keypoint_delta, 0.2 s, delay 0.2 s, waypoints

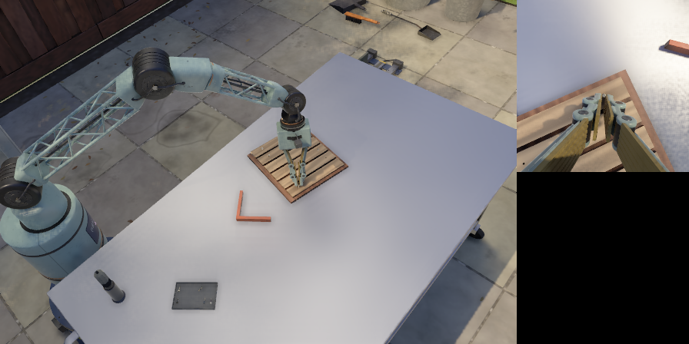R 14 1355 1035, 3 95 -30, -100 2 -4, 6. Base. Camera 1404, -8 78 62, 99 10 0

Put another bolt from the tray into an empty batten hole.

R502498500492500500504500501 B500500500
